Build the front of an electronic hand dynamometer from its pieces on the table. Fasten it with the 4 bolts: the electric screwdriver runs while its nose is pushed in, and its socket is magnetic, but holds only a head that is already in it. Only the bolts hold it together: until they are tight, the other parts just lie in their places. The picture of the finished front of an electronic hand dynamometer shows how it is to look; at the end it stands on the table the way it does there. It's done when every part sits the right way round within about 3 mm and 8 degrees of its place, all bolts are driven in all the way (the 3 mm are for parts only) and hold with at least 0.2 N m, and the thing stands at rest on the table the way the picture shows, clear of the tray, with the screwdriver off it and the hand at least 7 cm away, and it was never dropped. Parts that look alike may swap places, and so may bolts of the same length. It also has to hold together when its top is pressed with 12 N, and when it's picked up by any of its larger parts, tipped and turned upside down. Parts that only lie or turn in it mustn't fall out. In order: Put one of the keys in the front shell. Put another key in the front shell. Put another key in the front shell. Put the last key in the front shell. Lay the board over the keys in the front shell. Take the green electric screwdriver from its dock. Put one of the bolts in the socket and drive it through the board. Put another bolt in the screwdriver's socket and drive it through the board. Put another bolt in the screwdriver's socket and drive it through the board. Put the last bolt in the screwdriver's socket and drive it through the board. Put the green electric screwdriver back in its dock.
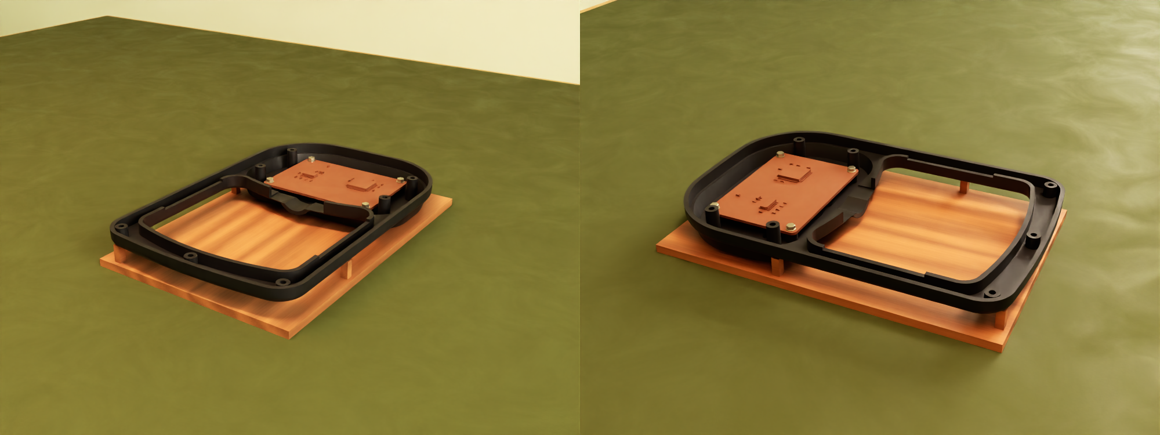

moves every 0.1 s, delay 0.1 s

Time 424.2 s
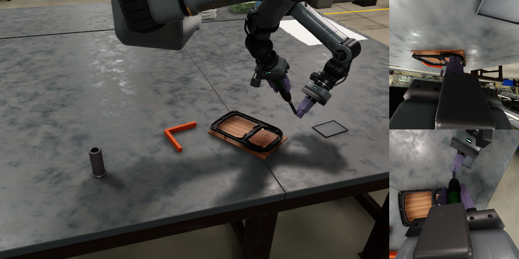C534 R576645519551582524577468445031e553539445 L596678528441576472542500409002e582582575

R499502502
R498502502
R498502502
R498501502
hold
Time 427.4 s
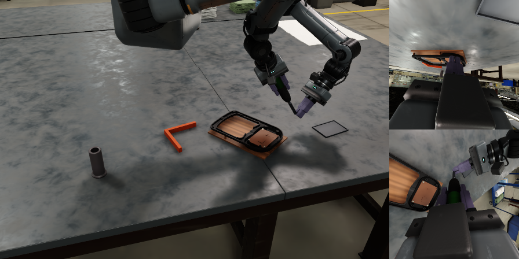C534 R575645519552582524582444513031e553536448 L596678528441576472542500409002e582582575

R501501501491485495500e501506497
R501501501491486496500
R501501500491486496500
R501501500491486496500e500501500
R500501500493489497500e501506496
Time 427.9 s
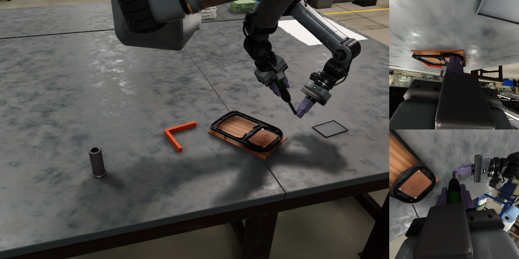C534 R575646519552582524570443543031e553537448 L596678528441576472542500409001e582582576

R500501500496492498500e502506495
R501501500498496499500
R501501500
R500501501501501501500
R500501501502502501500
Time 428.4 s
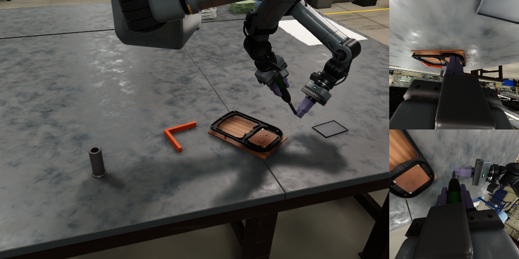C534 R575646519552582524566443549031e553538447 L596678528441576472542500409001e582582575

R501500501503505502500
R501500501504507502500
R501501500504506502500
R501501500503504502500
R501500500502503501500
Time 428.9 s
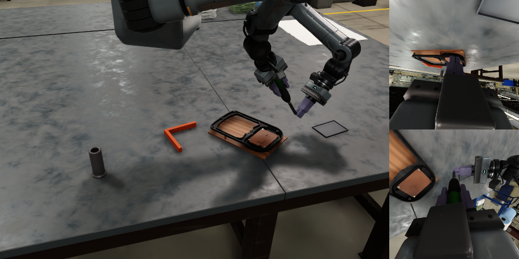C534 R575646519552582524572443540031e553540446 L596678528441576472542500409001e582582575

hold
hold
hold
hold
hold
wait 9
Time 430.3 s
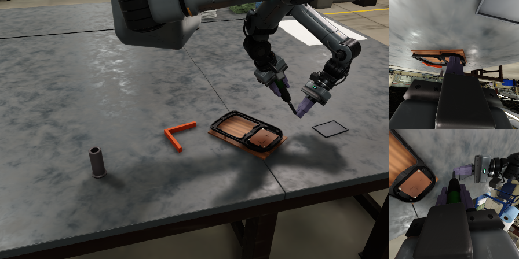C534 R575646519552582524572443538031e553540445 L596678528441575472542500409001e582582575

hold
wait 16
L499500500500500500514
R500500500 L499500500500500500513
hold
hold
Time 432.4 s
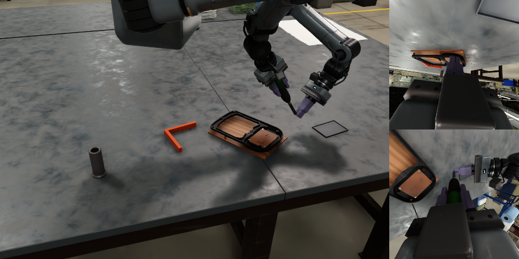C534 R575646519552582524573443538031e553540445 L596678528441576472542500409001e582582576

hold
hold
hold
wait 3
R499498499 L503499501
R496497498 L507495503e503494497
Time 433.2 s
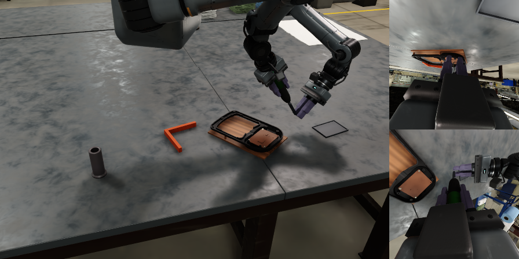C534 R575646519552582524573443538031e553540445 L596678528440575472542500409014e582581575

R493496497 L509491505500501499500
R492496496 L505489506500504496500e504484512
R494496496 L495491505500507493500
L482495501501510490500
L473499497501512489500
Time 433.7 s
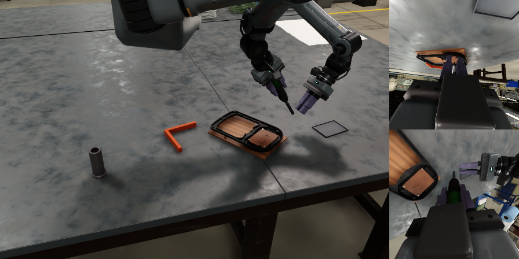C534 R572644517552582524572443538031e553539444 L596674530445580477535497406014e583575584

L472501495500512488500
L474501496500512488500
L477502499501513488500
L484502502501513488537
R499500501501499499500 L493501507501512488500
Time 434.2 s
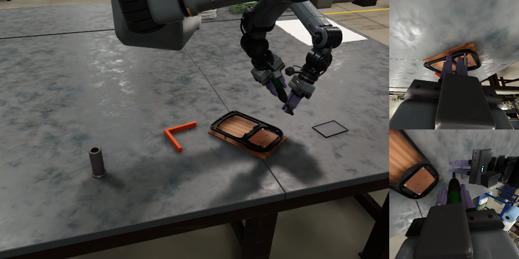C534 R572644517552582523573443538031e553539445 L583674529461591489511493401014e580572595

L501500512501512488500
L508500517501512489500
L514501520501512489500
L519501524501513488500
L522500526501513488500
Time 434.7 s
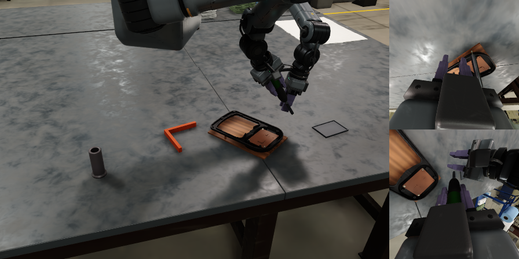C534 R572644517552582524572443539031e553539444 L587674537481598497486494401044e579568601

L523500526501512488500
L520501523501510489500
L514501516501507492500
R500499499 L509500509500505495500
L505500504
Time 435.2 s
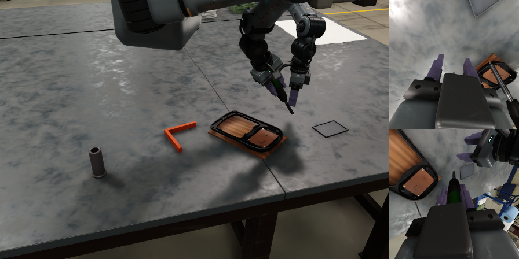C534 R572644518552582524572443539031e553539444 L597674549500600500467500406050e576566609

hold
hold
hold
hold
B498506500
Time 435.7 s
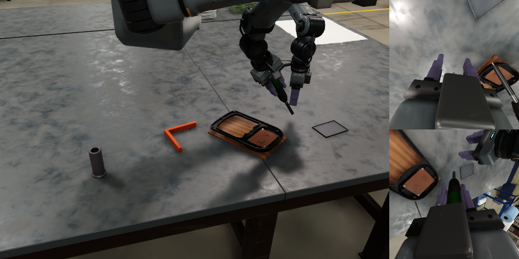C534 R572644517552582524572443539031e553539444 L598674550501600500466500406050e575566609

B493519500
B489533500
B486541500
B487538500
B491527500
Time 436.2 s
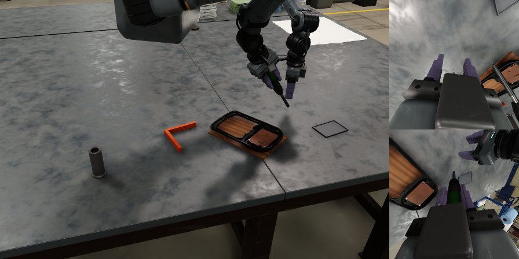C534 R570644536552582524572443538031e552539462 L596674568501600500466501406050e574566626

hold
hold
hold
hold
hold
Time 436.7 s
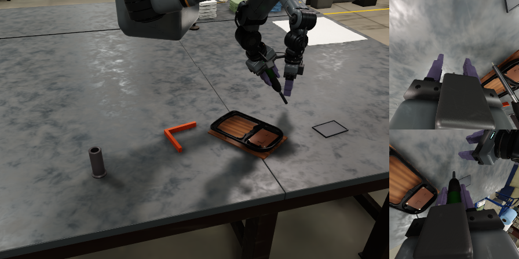C534 R570644537552582524572443539031e552539464 L596674569501600500466500406050e574566629

hold
hold
R500499500
hold
hold
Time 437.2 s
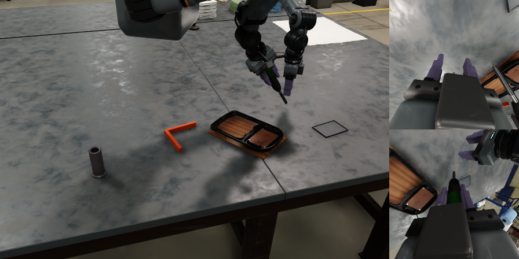C534 R570644537552582524572443539031e552539464 L596674570501600500466500406050e574566629

hold
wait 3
R502499500
R508498499500502502500
R517497497499504505500
R528495497498506508500
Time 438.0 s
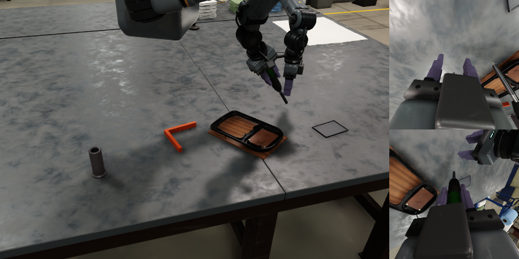C534 R573644537550583523575445537031e551539463 L596674570501600500466500406050e574566629

R537494496497508511500
R539495494497509512500e500498503
R534496492497509512500
R522496487497510513500
R508497482497510513500
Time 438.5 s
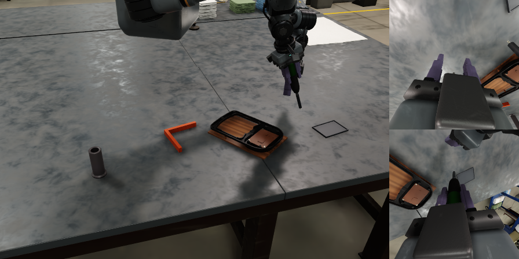C534 R591642533533594511590465526031e552539464 L596674570501600500466500406050e574565629

R493497476497510512500
R482499471497509512500
R474500467496509513500e497496482
R471501467497509512500
R475506472497507510500
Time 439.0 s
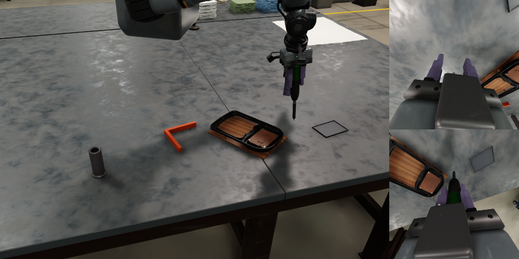C534 R583642518510600502599490510031e550538455 L596674570501600500466500406050e574566629

R481511480498505507500
R489514491499503504500
R496513498
R499508500
hold
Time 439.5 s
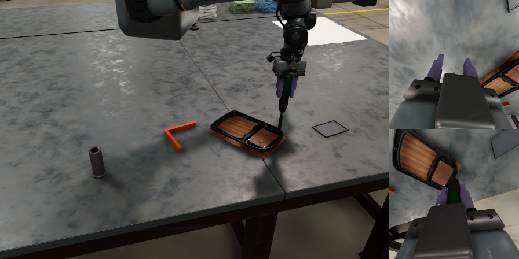C534 R576648511500600499600500504031e551543452 L596674570501600500466500406050e574566629

hold
hold
hold
hold
hold
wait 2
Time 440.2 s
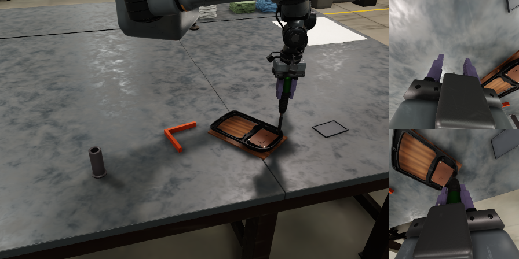C534 R576648511501600500600499504031e550543452 L596674570501600500466500406050e574566629

hold
R500500500
R499503501
R498505502
R499505501
R500503500
R501502500
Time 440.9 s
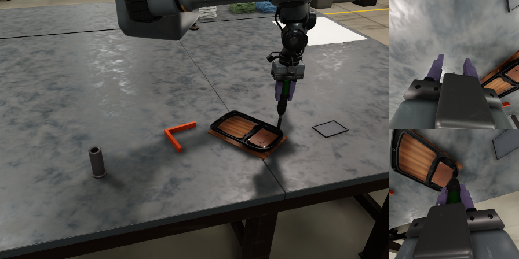C534 R575651512501600500600499504031e551544453 L596674570501600500466500406050e574566629

R501501500e500498503
R500501500
R500501500
hold
hold
hold
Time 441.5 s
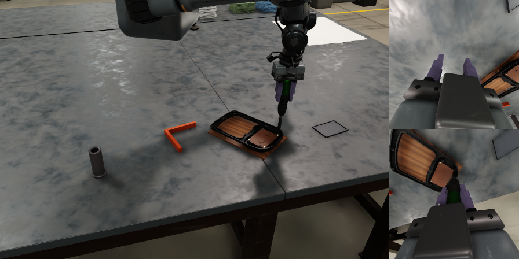C534 R575651512501600499600499504031e551544453 L596674570501600500466500406050e574566629

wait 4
R499501500
R498501500
hold
R498501500
R498501500
R498501500
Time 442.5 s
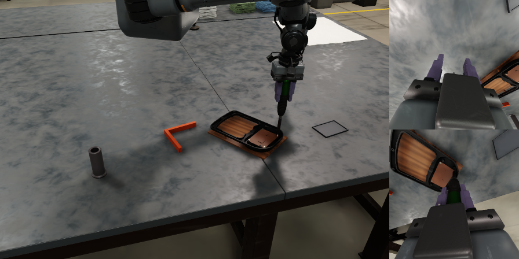C534 R575651512501600499600499504031e551544453 L596674570501600500466500406050e574566629

hold
hold
R500499500500500501500
R501499500
R502500500
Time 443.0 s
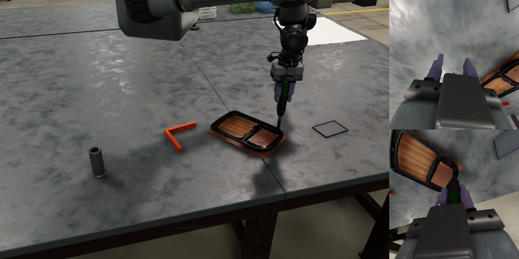C534 R575652512501600500600499504031e551544453 L596674570501600500466500406050e574566629

R502500500500500501500
hold
hold
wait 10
R500500500
R499501500
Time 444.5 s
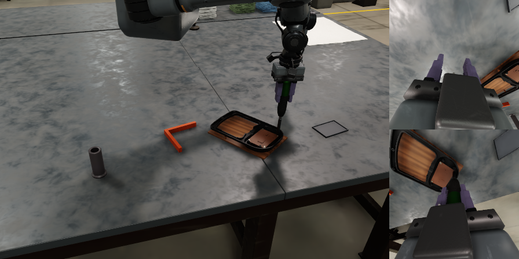C534 R575652512500600500600500504031e551545453 L596674570501600500466500406050e574566629

R499502500
R499502499
R499503499500500500500
R499504499
R499505500
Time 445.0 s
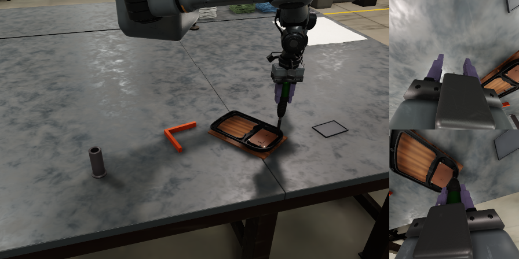C534 R575653512501600500600499504031e551545453 L596674570501600500466500406050e574566629

R499505500
R499505499
hold
hold
hold
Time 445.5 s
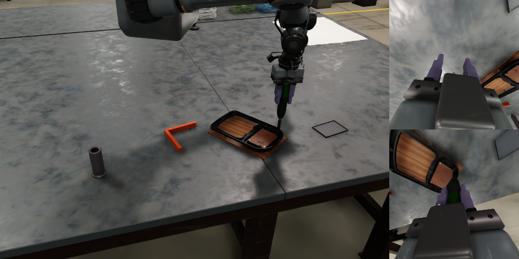C534 R575653512500600500600500504031e551546453 L596674570501600500466500406050e574566629

hold
hold
hold
hold
hold
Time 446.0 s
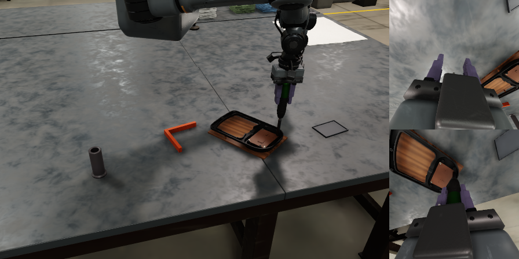C534 R575653512500600500600500504031e551546453 L596674570501600500466500406050e574566629

R499504499
hold
R499504500
hold
hold
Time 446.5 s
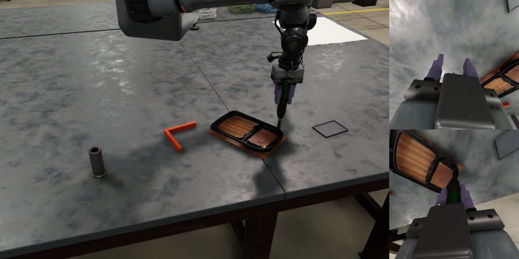C534 R575654512500600500600500504031e551546453 L596674570501600500466500406050e574566629

hold
hold
hold
R499504499
hold
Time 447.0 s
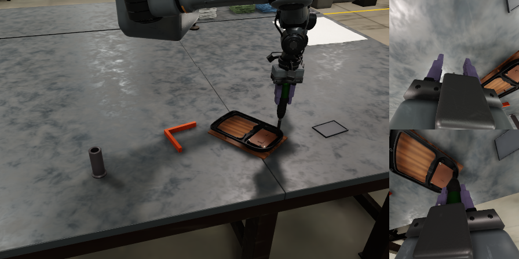C534 R575654512500600500600500504031e551546453 L596674570501600500466500406050e574566629

hold
hold
hold
R499504500
hold
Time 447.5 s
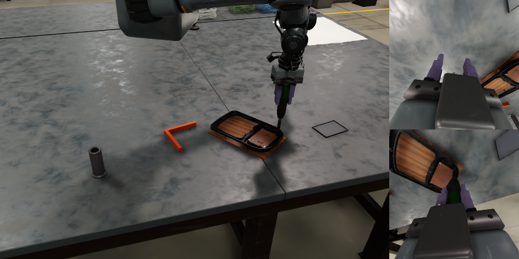C534 R575654512500600500600500504031e551546453 L596674570501600500466500406050e574566629

hold
hold
hold
R499504499
hold
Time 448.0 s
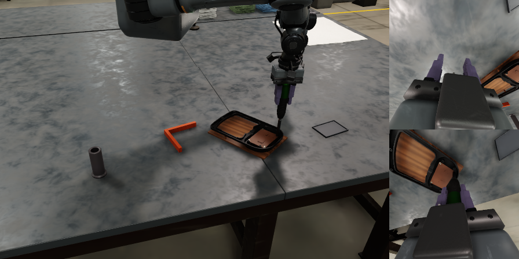C534 R575654512500600500600500504031e551546453 L596674570501600500466500406050e574566629

hold
hold
hold
hold
hold
